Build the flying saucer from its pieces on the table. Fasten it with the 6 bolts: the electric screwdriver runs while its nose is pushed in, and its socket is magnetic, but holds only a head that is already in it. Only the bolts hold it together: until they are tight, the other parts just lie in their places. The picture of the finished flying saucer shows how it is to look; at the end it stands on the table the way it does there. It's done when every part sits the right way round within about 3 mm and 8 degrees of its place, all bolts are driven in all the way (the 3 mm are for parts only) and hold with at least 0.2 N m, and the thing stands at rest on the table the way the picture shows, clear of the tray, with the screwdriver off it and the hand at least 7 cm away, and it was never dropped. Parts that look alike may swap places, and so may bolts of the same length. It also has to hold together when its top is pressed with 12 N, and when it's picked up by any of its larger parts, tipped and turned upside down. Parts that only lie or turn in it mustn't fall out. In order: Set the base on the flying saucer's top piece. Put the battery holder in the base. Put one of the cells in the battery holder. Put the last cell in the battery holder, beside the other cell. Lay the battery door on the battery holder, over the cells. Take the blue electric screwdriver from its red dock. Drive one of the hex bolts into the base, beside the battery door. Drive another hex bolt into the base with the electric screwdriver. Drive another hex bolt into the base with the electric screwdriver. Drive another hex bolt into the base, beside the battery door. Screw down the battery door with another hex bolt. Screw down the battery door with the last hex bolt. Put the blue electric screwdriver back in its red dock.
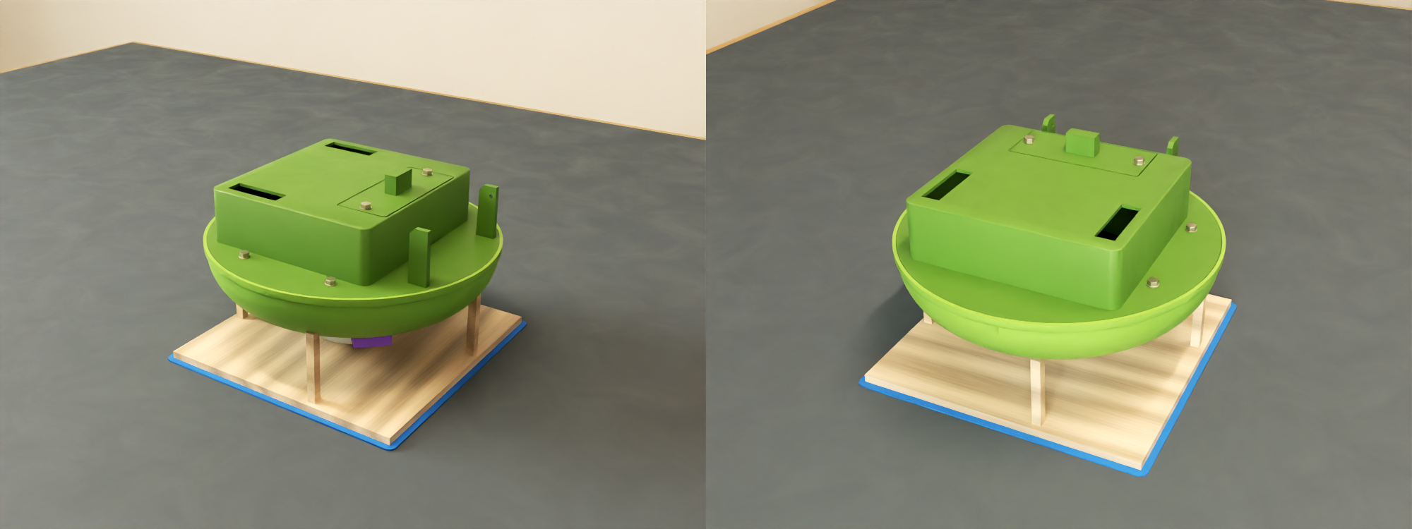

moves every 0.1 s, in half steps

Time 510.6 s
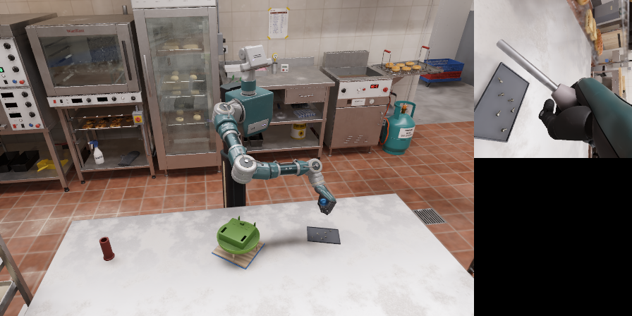C530 R587737526471586458590509456000t535562603i520536570m506534570r491530566l479529565e498679537

R507504502
Rm499513490
hold
hold
Rl500510481
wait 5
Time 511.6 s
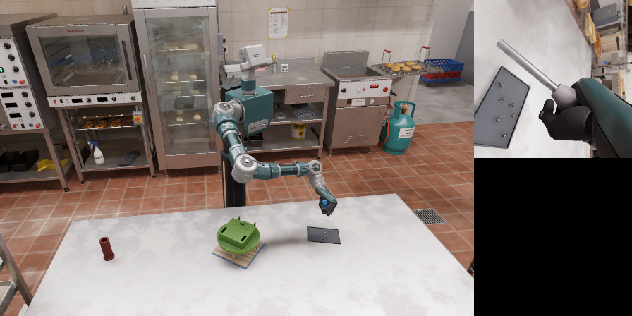C530 R587738526473586458590507457000t535562603i520536570m505534570r491530565l479529565e499679537

Rr498514489
hold
hold
hold
Rm500513490
Ri500509483
hold
hold
hold
hold
Ri501509483
Rr498515490
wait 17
B501502500
B503508500
B506519500
B509532500
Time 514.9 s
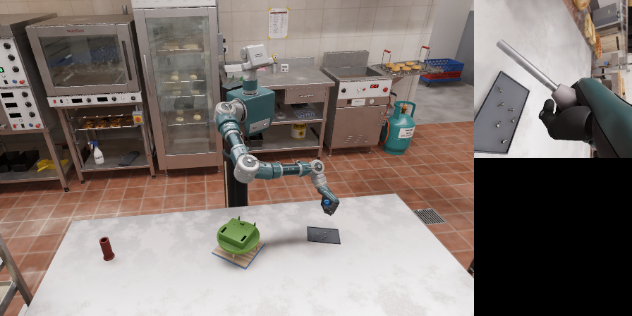C530 R590738527473587458590507457000t535562603i520536570m505534570r491530566l479529565e502679538

B513543500
B516552501
B518558501
B519562500
R498496501 B520565500
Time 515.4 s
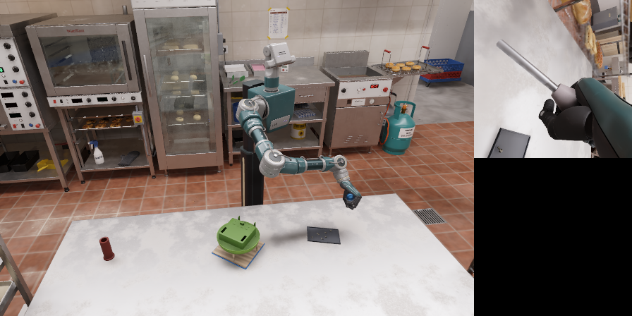C530 R621738537473586458590508457000t535562603i520536570m505534570r491530566l479529565e529679548

B520565500
Rr498514489 B520563500
B518559500
Ri501509484 B516553500
B514545500
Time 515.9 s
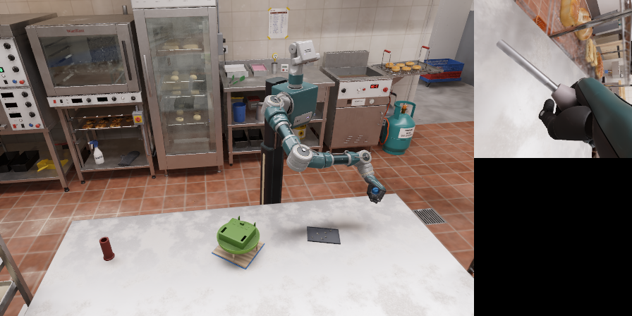C530 R652738548473586458590508457000t535562603i520536570m505534570r491530565l479529565e560679558

B511535500
B508524500
B504512500
hold
hold
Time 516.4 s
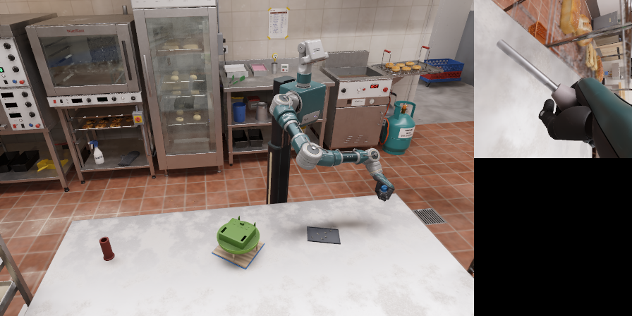C530 R661738551473586458590508457000t535562603i520536570m505534570r491530565l479529565e571678562

hold
hold
Rr498515490
hold
hold
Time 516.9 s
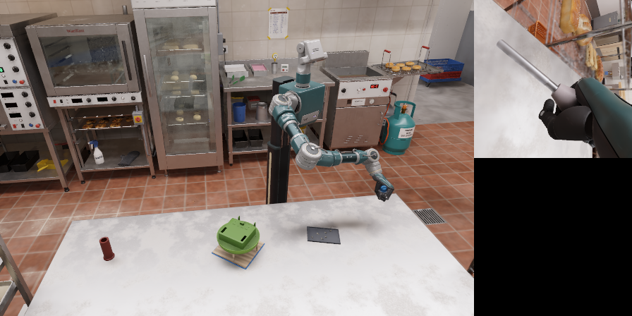C530 R660738551473586458590508457000t535562603i520536570m505534570r491530566l479529565e571679562

hold
Rm500512489
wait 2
R498496501498500501500
R488488495493498504500
R473480486484494506500l500510482
R452472477478492508500
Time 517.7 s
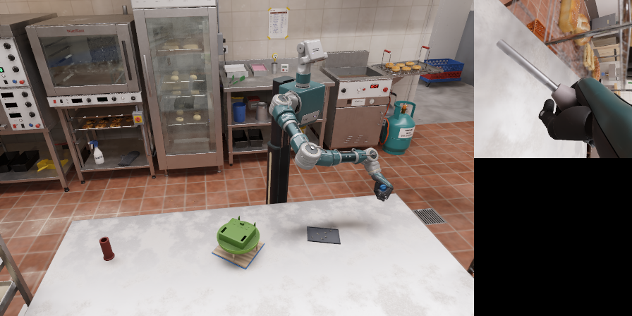C530 R659736549472584454590508458000t535562603i520536570m506534570r491530566l479529565e570677561

R438470468475490510500
R428472460475492513500
R426478460476492512500r499514489e442474480
R424480461476492512500
R423480463478492511500m499513490
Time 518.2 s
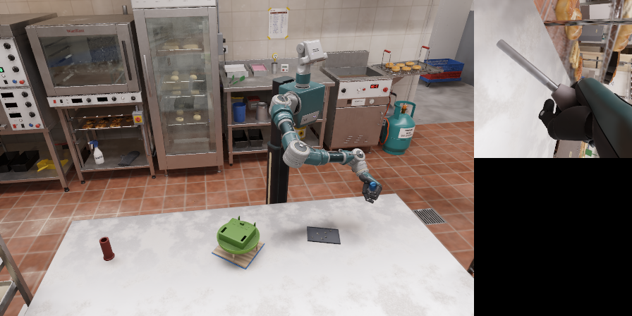C530 R639729538469567433593508464000t535562603i520536570m506534570r491530566l479529565e555672556

R422482466478492511500
R425486469478492511500e434480495
R425490469478494511500m500513490
R426490467479494509500
R426492467479492509500
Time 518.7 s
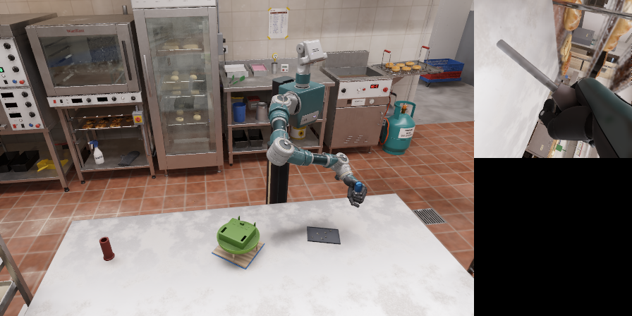C530 R619726528469549419595509469000t535562603i520536570m505534570r491530566l479529565e537668555

R428494469479492509500e435484509
R427500472478492511500
R430504475478492511500
R430512478478492511500r498515490
R437518480478492511500
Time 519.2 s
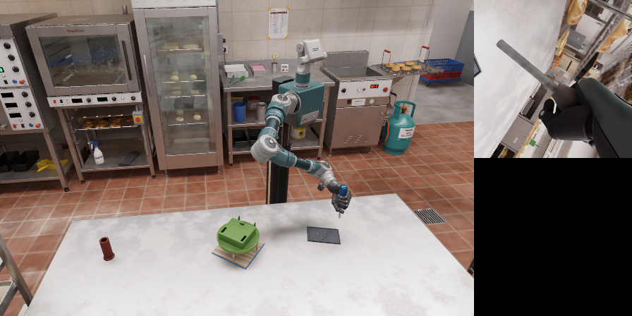C530 R601726519472529409596512474000t535562603i520536570m506534570r491530566l479529565e520666559

R443528485478492511500e470506511
R455534490478492511500
R469530494482494507500
R482524500488496505500
R491512502
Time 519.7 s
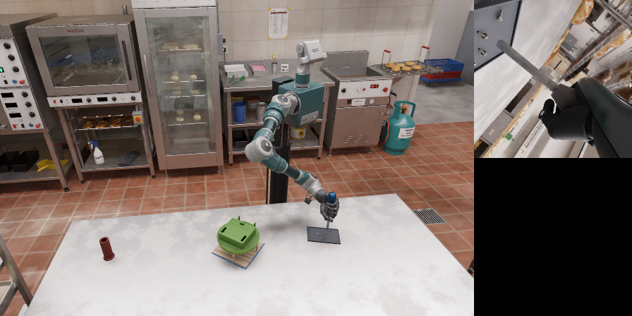C530 R590733516476510404596516477000t535562603i520536570m506534570r491530566l479529565e516669561

hold
hold
Rr497514489
hold
hold
hold
Rr498514489
hold
hold
hold
hold
Rr499514489
hold
hold
Rl499510482
hold
hold
Rl500510482
hold
hold
hold
hold
Ri500509484m499512489
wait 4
Rr498514490
hold
Rm500513490
hold
hold
hold
R501500504i501509484r498514489
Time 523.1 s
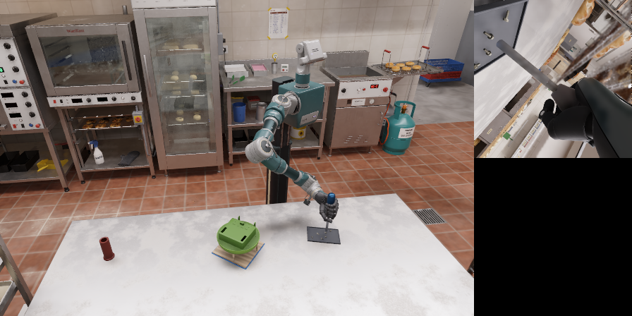C530 R590733516476510403596516477000t535562603i519536570m505534570r491530566l479529565e516669561

R501504502
R500510500l500510481
R500510500
R500508503503502500500
R494504505503504500500
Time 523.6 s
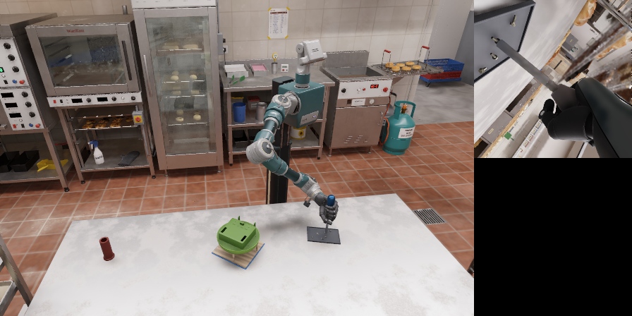C530 R590736516475510404596516477000t535562603i520536570m505534570r491530566l479529565e517670561

R485502510500508500500
R475500513500514500500
R466500515501520502500
R462498516501524502500
R461498519500524500500
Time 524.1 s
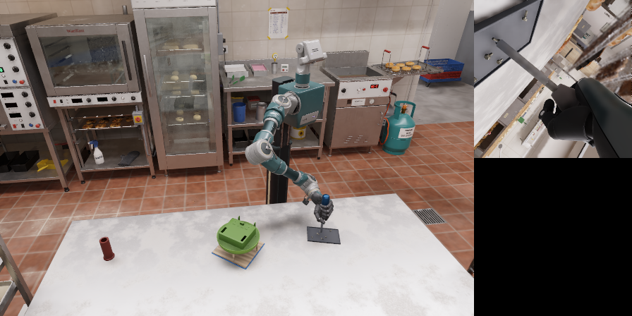C530 R582736518462511408592516464000t535562603i520536570m505534570r491530566l479529565e516672562

R461498519500522500500e501506502
R461498519500522500500
R461498519498524501500
R463498521500524500500
R467498520500520500500
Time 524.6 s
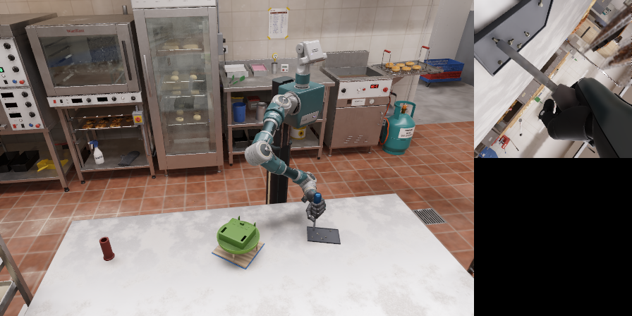C530 R570736524443511419582516445000t535562603i520536570m505534570r491530566l479529565e516674562

R467498517500514500500
R472498513
R479500509
R489500506500492500500
R498500501501482502500
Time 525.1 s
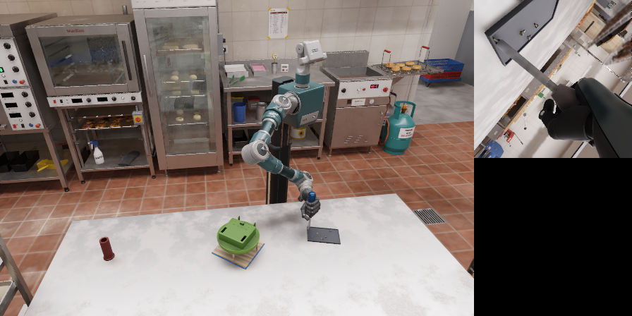C530 R565736526442511419582516444000t535562603i520536570m505534570r491530566l479529565e512673564

R500498500501482502500
R500498500500488503500
R501494502
R501492502
R503484500501500502500e499486498
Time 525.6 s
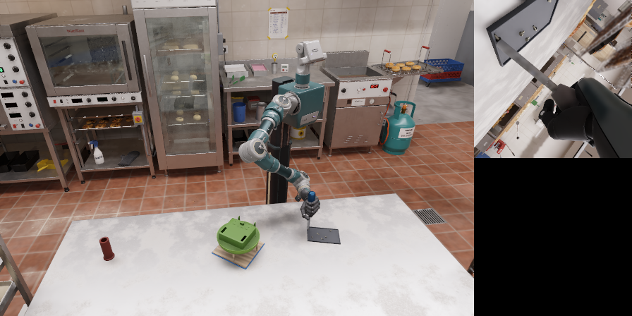C530 R566735525448510415585517450000t535562603i520536570m505534570r491530566l479529565e509672565

R504480499504502502500m500512489
R507480489514506504500
R509484480523510509500
R511488473530514511500
R511496473531514513500
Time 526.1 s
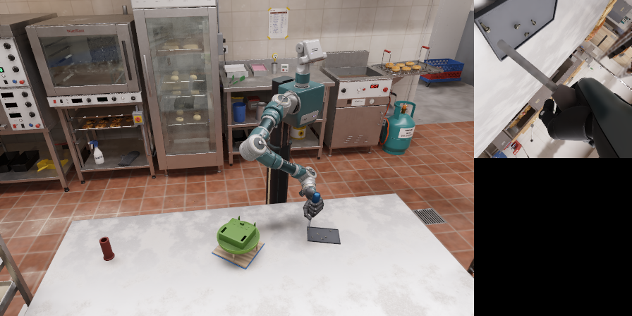C530 R567732520440520422579532447000t535562603i520536570m506534570r491530566l479529565e510667563

R511500473533514512500
R510504474534514513500
R508508475534516513500
R507514476533516512500
R505516475533516512500l501510482e536492484
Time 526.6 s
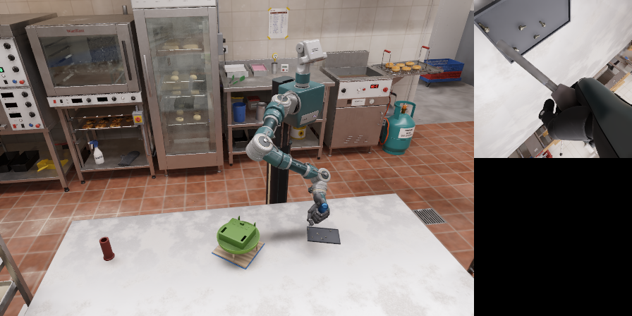C530 R569736513427532439566556450000t535562603i520536570m506534570r491530566l479529565e516665560

R504518476533516512500r499514489
R505520478533516512500
R503524479533514512500
R502526480533514512500m500513490
R499528483533516512500l500510482
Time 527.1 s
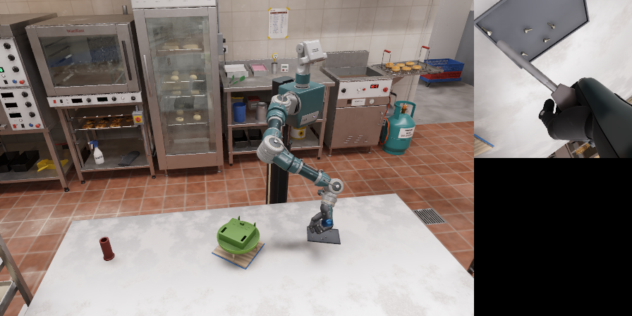C530 R569743508416536460551577462000t535562603i520536570m506534570r492530566l479529565e528665556

R497530487533516512500r498514489
R494534489531514513500
R494540492531514513500
R494542492530514511500
R493536495525512508500
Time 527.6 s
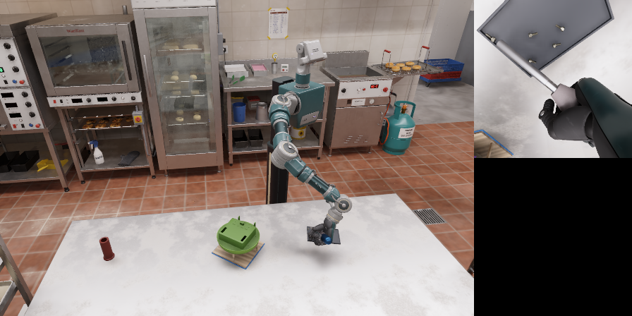C530 R567754505407533483536591481000t535562603i520536570m506534570r491530566l479529565e543672556

R493528498521510506500
R496514501m499512489l499510482
R498502501503502500500
R500496503
hold
hold
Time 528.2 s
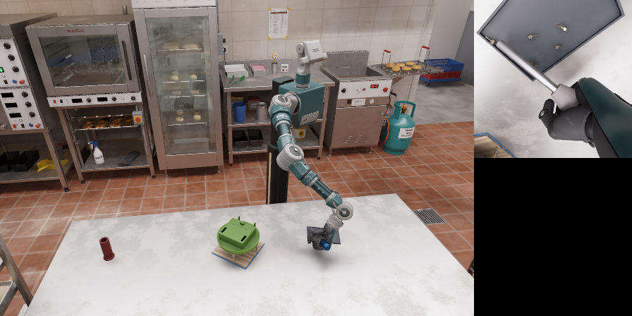C530 R566757505406532488533593486000t535562603i520536570m505534570r491530566l478529565e550676557

hold
Rm500513490
Rl500510482
hold
R500496503497500497500
hold
hold
Rr498514489
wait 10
Ri501510485
hold
hold
hold
hold
hold
hold
Rm499512489
hold
hold
Rl501510482
hold
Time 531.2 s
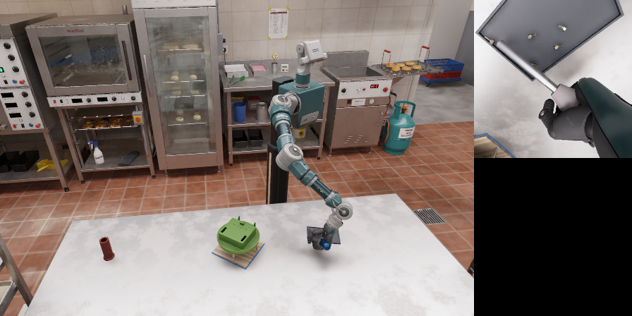C530 R566757505406532488534593485000t535562603i520536570m505534570r491530566l479529565e549676557

R498500501499496498500
R497504500499492498500
R497510500500492497500
R498512501500494497500
R497508505l500510482
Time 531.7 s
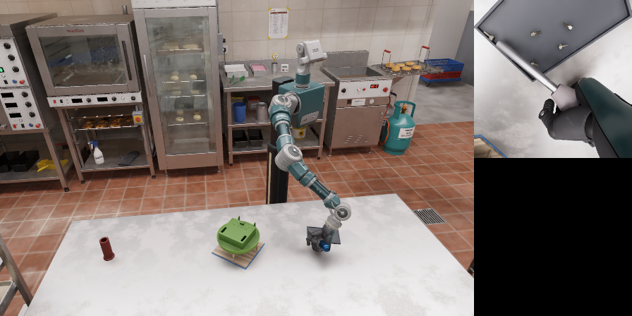C530 R565759504407533483535593487000t535562603i520536570m505534570r491530566l479529565e549677557

R495504509m500513490e501498502
R495504512
R497502513
R497502515
R499502514
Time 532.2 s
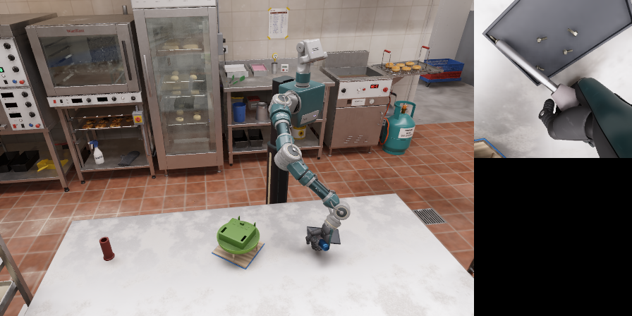C530 R565760507407534485536593488000t535562603i520536570m505534570r491530566l479529565e548676558

R497502513
R495504512
R495504512l499510481
R495504512
R498504510494494502500
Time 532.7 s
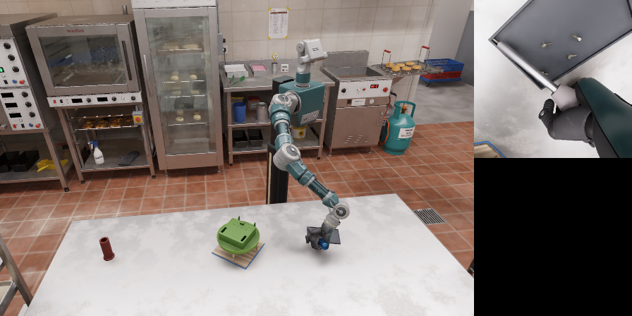C530 R565760509407535485536592488000t535562603i520536570m505534570r491530566l478529565e546676557

R502504506494490502500
R505504506494488502500
R507504505493486504500
R507502505493486504500
R507502505493486501500l500510481
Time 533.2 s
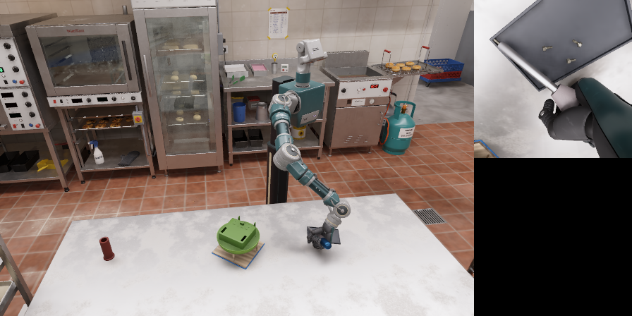C530 R567760508409535478537592491000t535562603i520536570m505534570r491530566l478529565e546676557

R507504505493486501500
R505504506494486502500
R504504507
Ri502510485r499514489
Rm500512489
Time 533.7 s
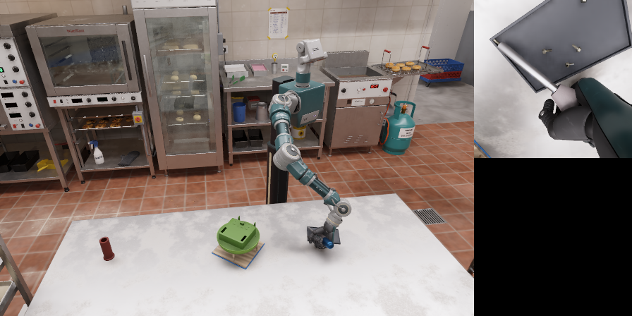C530 R569760508410535474538592493000t535562603i520536570m505534570r491530566l478529565e546676557

Rl501510481
hold
R498500504
R500496500i501510485
R502492496
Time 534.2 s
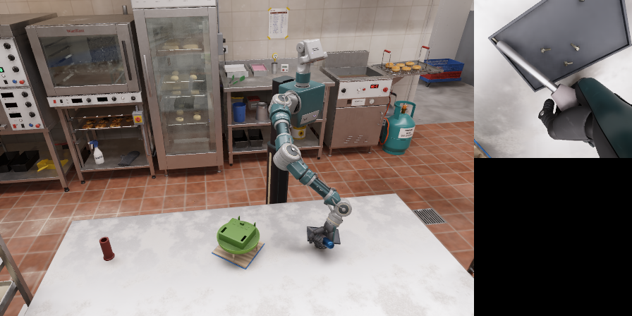C530 R569760507410535473538592493000t535562603i520536570m506534570r491530566l479529565e547676557

R503488495
R508484491
R512480490l500510481
R515478490497498500500
R516476492m500513490
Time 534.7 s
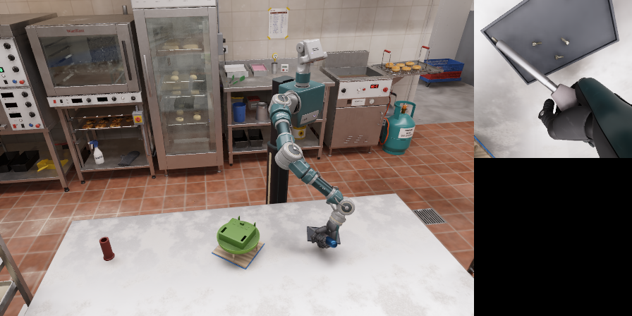C530 R571756504410533471537593491000t535562603i520536570m506534570r491530566l479529565e549675557

R513480494
hold
hold
hold
R500496503
hold
Ri500510485
Rr498514488
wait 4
Rl499510481
hold
Ri501510485
Rr498514489l500510481
hold
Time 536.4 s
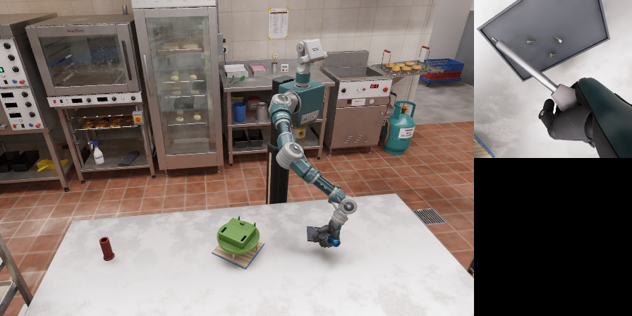C530 R573754503410533471537593491000t535562603i520536570m505534570r491530566l478529565e550674557

Rm499512489
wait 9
Rm500513489
hold
hold
Rr499514489l501510481
hold
hold
hold
hold
R497486503497502500500
R488460502492504499500
R474434500485506497500
R457414499476508496500m500513490l500510481e433448488
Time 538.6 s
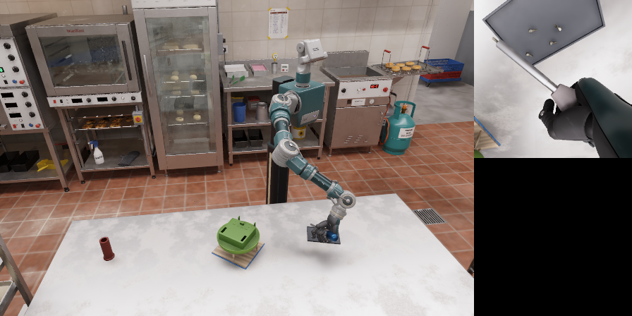C530 R570747503410531471537592485000t535562603i520536570m505534570r491530566l479529565e544670555

R442408499472510497500
R432412496467512498500
R424420496467514498500
R414426493466514500500
R410430494465514498500
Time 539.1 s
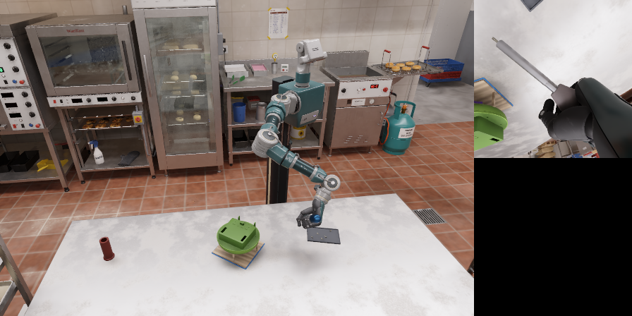C530 R549724501407524473535581453000t535562603i520536570m506534570r491530566l479529565e522658557

R407436497465514498500
R405442501463514499500
R405448501463514499500m500512489r498514488
R406454502463514499500
R407458504462514498500
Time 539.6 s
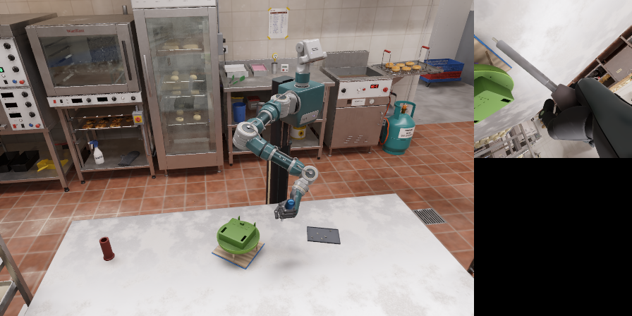C530 R524710501404517478528560425000t535562603i520536570m506534570r491530566l479529565e501653566

R410466507462514498500
R412472510463514499500l499510481
R416480512465514498500
R423484514465512498500r498514489
R434490518463512499500
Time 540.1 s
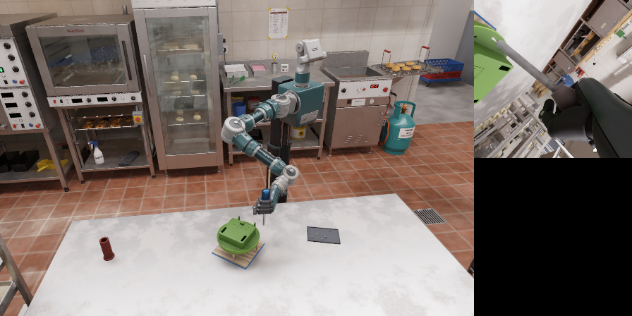C530 R504705503402513484520534408000t535562603i520536570m506534570r491530566l478529565e488651576

R447496523465512498500l500510481
R463512521472510497500
R482534512486506499500
R495548504
R501540502m499513490
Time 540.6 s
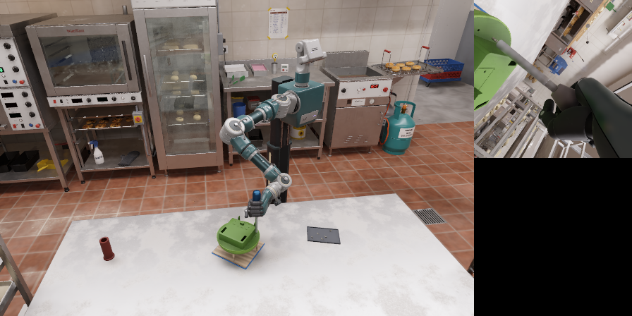C530 R495712506401511488513516402000t535562603i520536570m506534570r491530566l478529565e487653577

R500524503
hold
hold
R501496504
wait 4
Rm500512489
Rl501510481
hold
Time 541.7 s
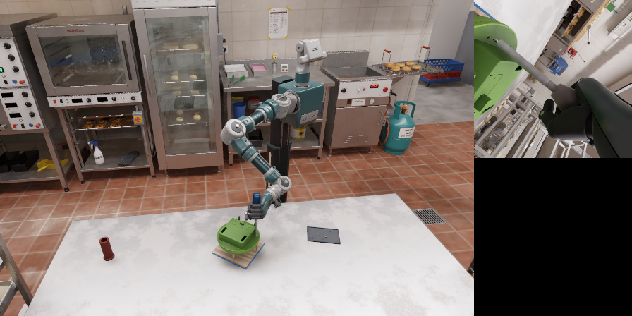C530 R495714506401511488513516402000t535562603i520536570m506534570r491530566l479529564e488654576

hold
hold
hold
hold
hold
hold
hold
hold
Rl500510482
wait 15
Rm500513490
hold
hold
Rr499514488
hold
Ri502510485
Rl499510483
R500498503
R498500504r498514489
R497502503i501510485
R497500503m499512489
